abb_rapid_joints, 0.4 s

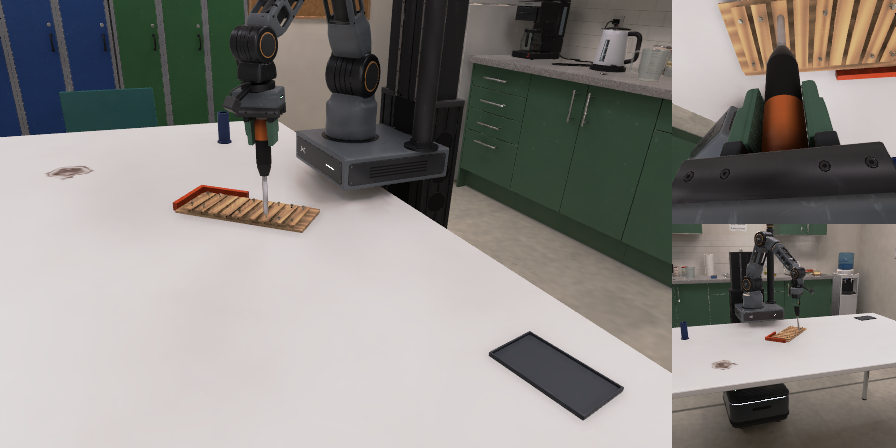R joints -31 16 116 2 53 -21, 383 204 191, -8 -1 -100, 78 -62 -5, 33. Torso joints 480. Base. Camera 726 1208 469, -42 -81 -41, -89 45 3
MoveAbsJ [-31.4,15.7,115.9,1.9,52.7,-21.3], vmax, fine, tool0;
g_MoveTo 33.1;
Set_torso [479.9];
Set_base [0.0,0.0,0.0];

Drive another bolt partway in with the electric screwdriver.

MoveAbsJ [-31.4,15.8,115.8,1.9,52.7,-21.3], vmax, fine, tool0;
g_MoveTo 0.1;
